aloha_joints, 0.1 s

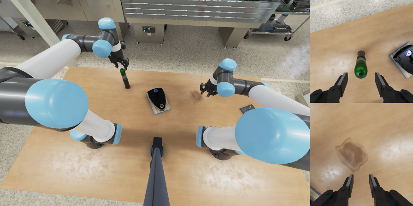R joints -8 -13 137 125 88 13, 412 -324 119, 2 4 -100, -36 -93 -5, 36. L joints 0 -5 110 106 90 165, 506 290 240, 1 0 -100, -26 -97 0, 60. Camera -95 5 846, 48 4 -88, 8 -100 0
[-0.008, -0.079, 1.926, 1.851, 1.569, 2.871, 0.70, -0.136, -0.220, 2.386, 2.175, 1.534, 0.231, 0.42]

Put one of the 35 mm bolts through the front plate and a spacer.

[-0.007, -0.079, 1.926, 1.851, 1.571, 2.872, 0.70, -0.273, -0.259, 2.413, 2.157, 1.553, 0.138, 0.42]
